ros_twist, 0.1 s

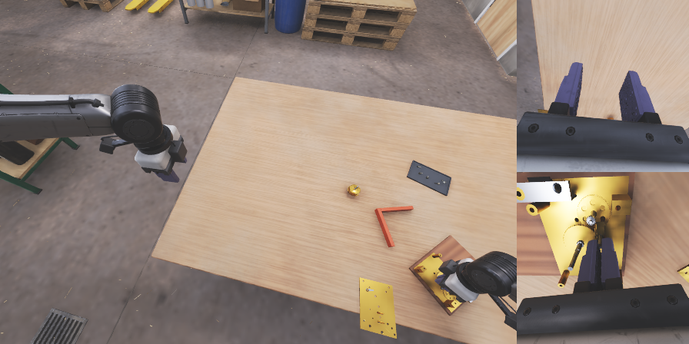R 319 -527 48, -8 -11 -99, -73 69 -2, 3. L 450 250 298, 0 0 -100, 100 0 0, 45. Base. Head 8 60. Camera 226 10 718, 50 7 -87, 14 -99 0

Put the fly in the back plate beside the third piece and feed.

right_twist: {linear: {x: 0.000, y: 0.000, z: 0.000}, angular: {x: 0.00, y: 0.00, z: 0.00}}
right_gripper: {position: 0.000}
left_twist: {linear: {x: 0.001, y: 0.000, z: -0.010}, angular: {x: 0.00, y: 0.00, z: 0.00}}
left_gripper: {position: 0.045}
cmd_vel: {linear: {x: 0.000, y: 0.000}, angular: {z: 0.00}}
head: {pan: 0.00, tilt: 0.00}
